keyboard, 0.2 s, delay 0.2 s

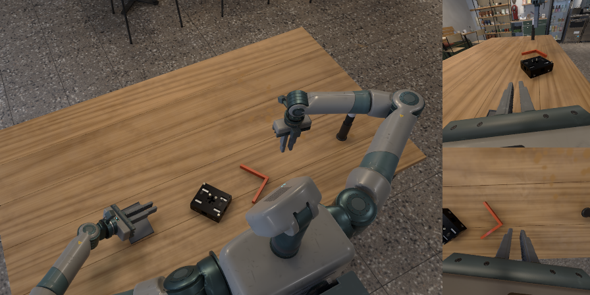R 260 1226 839, 0 100 0, 96 0 28, 21. L -252 1315 625, 68 41 60, 68 -5 -73, 15. Base. Camera 1403, 1 83 56, 100 -1 0

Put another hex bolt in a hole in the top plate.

L> a35 f12 w1 k1 q5 j2
